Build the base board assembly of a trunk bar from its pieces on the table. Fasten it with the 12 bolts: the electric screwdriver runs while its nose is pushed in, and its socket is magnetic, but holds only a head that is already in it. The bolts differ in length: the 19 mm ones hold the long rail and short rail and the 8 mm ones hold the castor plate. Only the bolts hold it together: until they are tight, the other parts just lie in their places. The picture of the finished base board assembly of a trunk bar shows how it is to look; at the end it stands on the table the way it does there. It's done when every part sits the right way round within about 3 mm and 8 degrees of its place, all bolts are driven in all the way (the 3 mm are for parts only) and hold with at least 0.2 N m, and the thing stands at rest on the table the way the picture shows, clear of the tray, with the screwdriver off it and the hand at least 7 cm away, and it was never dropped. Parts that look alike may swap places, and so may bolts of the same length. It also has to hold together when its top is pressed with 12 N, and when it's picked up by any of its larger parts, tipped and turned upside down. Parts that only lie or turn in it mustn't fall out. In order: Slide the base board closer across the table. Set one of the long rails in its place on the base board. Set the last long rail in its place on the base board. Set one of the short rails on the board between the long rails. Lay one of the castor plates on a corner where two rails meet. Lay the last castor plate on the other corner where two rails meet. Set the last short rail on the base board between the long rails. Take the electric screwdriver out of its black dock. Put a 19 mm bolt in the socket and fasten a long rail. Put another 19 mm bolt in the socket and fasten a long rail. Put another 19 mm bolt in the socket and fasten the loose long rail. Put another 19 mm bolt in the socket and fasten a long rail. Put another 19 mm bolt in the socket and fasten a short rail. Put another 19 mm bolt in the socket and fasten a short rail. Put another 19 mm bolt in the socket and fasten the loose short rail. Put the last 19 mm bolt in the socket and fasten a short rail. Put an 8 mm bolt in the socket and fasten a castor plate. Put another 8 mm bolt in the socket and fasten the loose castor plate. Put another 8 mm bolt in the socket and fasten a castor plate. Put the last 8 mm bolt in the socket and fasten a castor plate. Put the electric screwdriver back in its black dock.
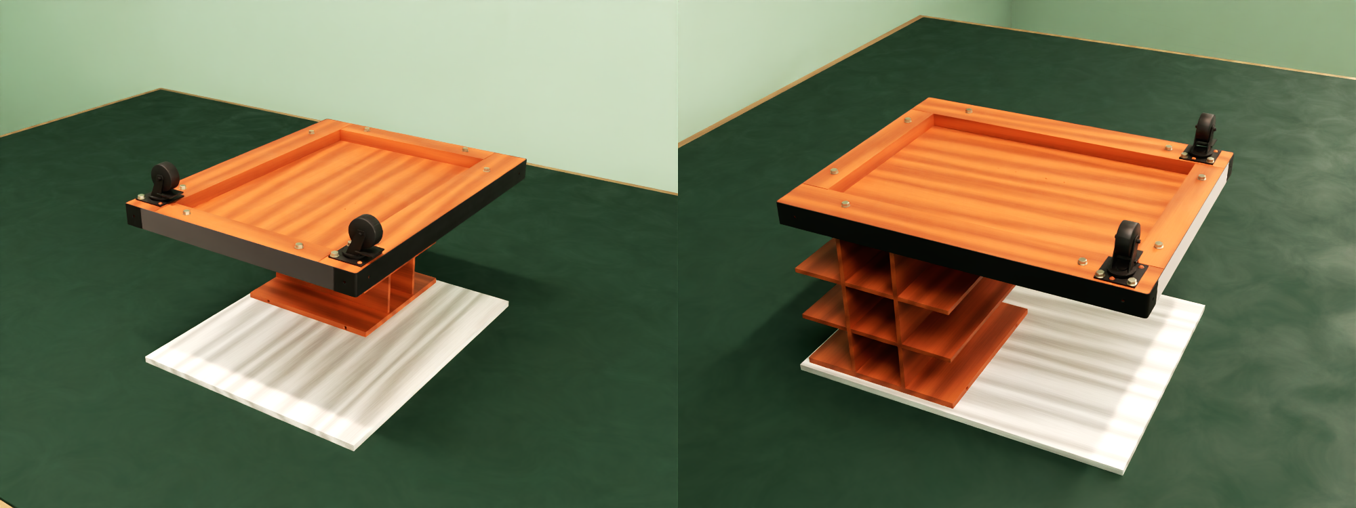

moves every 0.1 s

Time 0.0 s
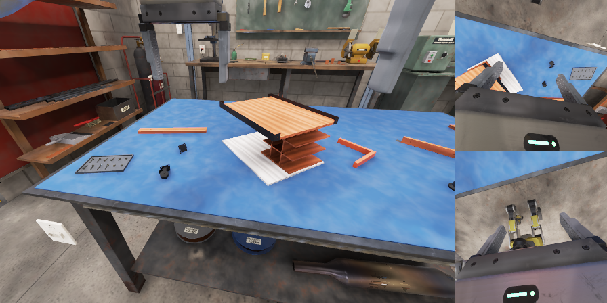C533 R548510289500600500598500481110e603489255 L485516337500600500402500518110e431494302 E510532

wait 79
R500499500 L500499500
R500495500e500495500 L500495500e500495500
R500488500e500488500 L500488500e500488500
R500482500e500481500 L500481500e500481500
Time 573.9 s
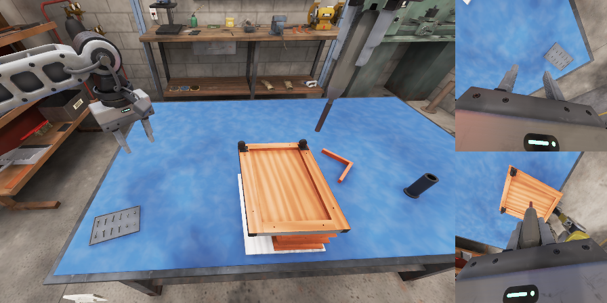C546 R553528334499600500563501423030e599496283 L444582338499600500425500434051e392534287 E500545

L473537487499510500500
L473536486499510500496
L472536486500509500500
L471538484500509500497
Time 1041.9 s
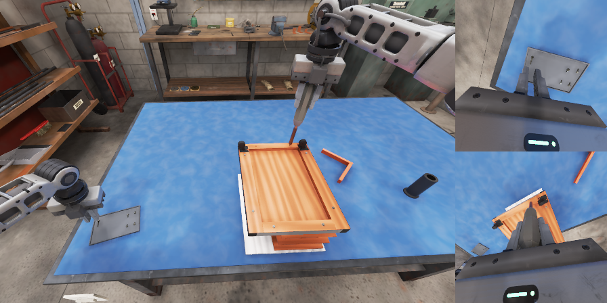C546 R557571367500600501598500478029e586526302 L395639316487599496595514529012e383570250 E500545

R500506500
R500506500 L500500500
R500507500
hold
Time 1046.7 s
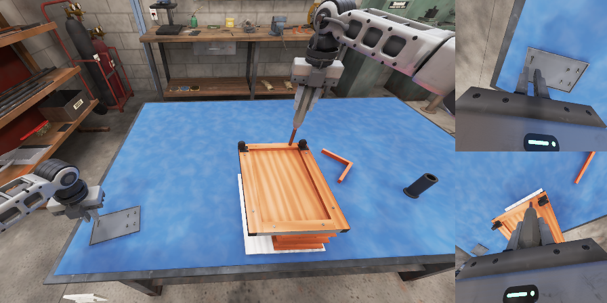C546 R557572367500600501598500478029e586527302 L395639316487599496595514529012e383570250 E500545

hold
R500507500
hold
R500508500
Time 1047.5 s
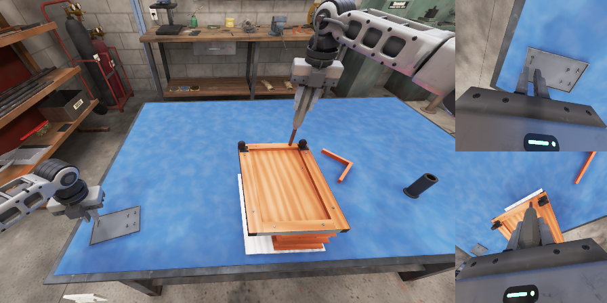C546 R557573367500600501598500479029e586527302 L395639316487599496595514529012e383570250 E500545

hold
hold
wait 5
R500508500 L500502500
L499508500
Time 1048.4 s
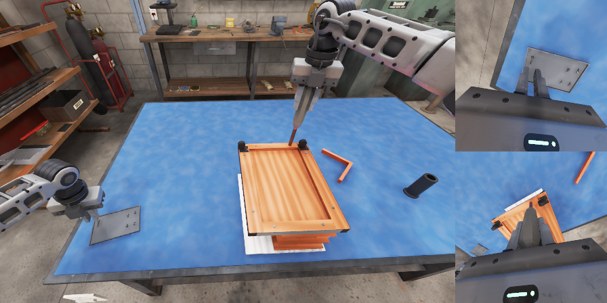C546 R557573367500600501598500478029e586527302 L395639316487599496595513529012e383570250 E500545

L498514500
L498517501
L498516502
L498513502
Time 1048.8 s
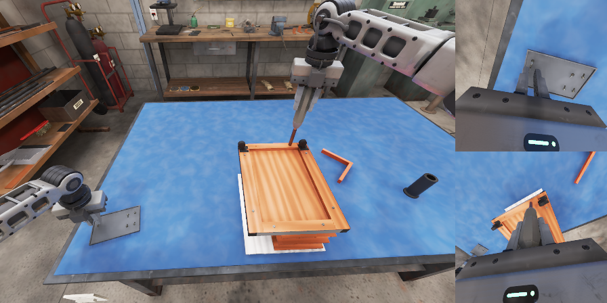C546 R557573367500600501598500478029e586527302 L394646316487599496595513529012e385573250 E500545

L499511501
L499509500
L499507499
L499505499
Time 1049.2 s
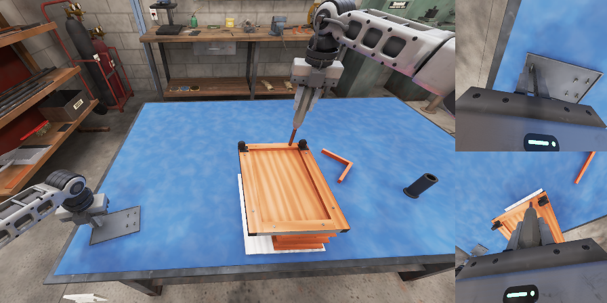C546 R557573367500600501598500478029e586527302 L394649316487599496595513529012e386574250 E500545

L499504500
L500502501
hold
hold
hold
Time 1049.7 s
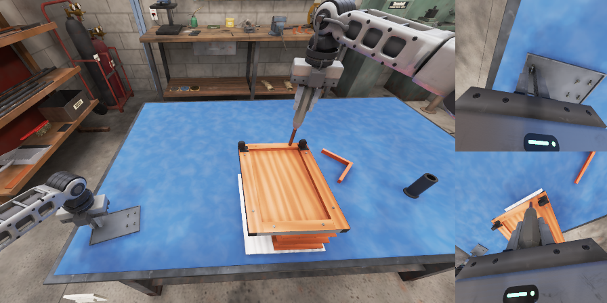C546 R557573367500600501598500478029e586527302 L393650316487599496595514529012e386574250 E500545

R500509501
hold
hold
hold
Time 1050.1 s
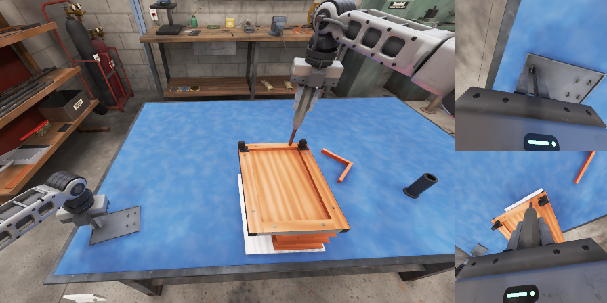C546 R557573367500600501598500478029e586527302 L393650316487599496595513529012e386575250 E500545

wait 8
L500501501500500500495
hold
hold
hold
hold
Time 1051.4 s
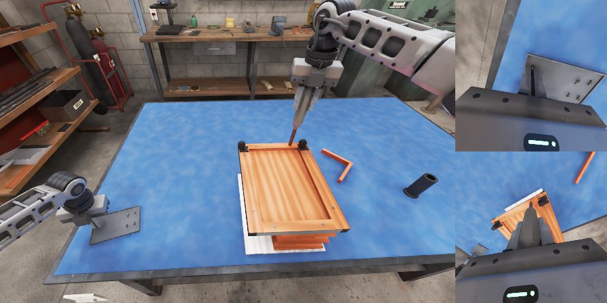C546 R557573367500600501598500478029e586527302 L393651316487599497595513529004e386575250 E500545

L502500501
hold
L502500501
L501501500500500499500
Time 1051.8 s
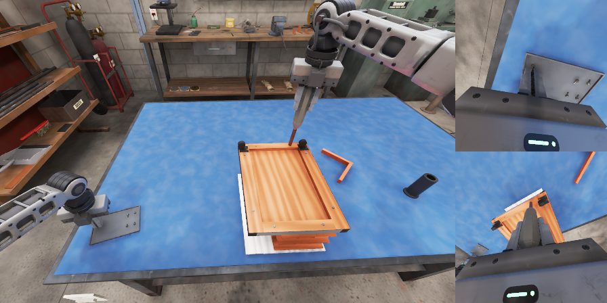C546 R557573367500600501598500478029e586527302 L394650316487599497595513529004e386575250 E500545

L501502500502500493500
L500502501503500487500
R500509500 L500503501503500490500
L500503501
